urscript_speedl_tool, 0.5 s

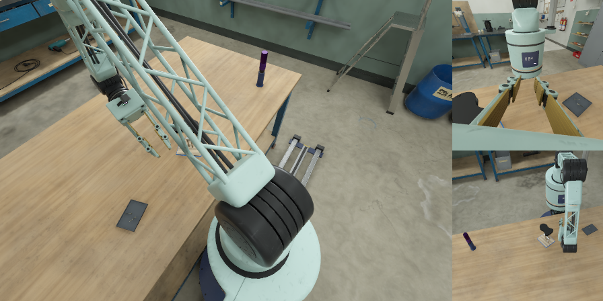R -249 634 462, 63 41 -66, -76 16 -63, 40. Base. Camera 825, 0 82 58, 100 0 0

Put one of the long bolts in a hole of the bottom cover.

speedl(in_tool([-0.010, 0.136, 0.062, 0.58, -0.43, -0.32]), a=5)
rq_move(197)
set_base([0.000, 0.000, 0.000])
